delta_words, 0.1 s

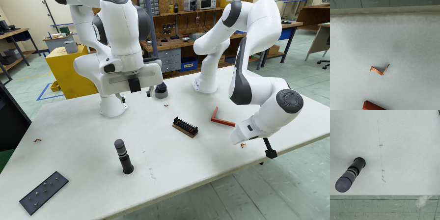R -122 271 467, 0 100 0, 95 0 31, 80. L 327 507 463, 1 92 38, -96 11 -25, 13. Camera 1360, -4 59 81, 100 7 0

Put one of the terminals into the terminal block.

L left 1 down 24 near 2 tipaway 2 cw 12 tipleft 5
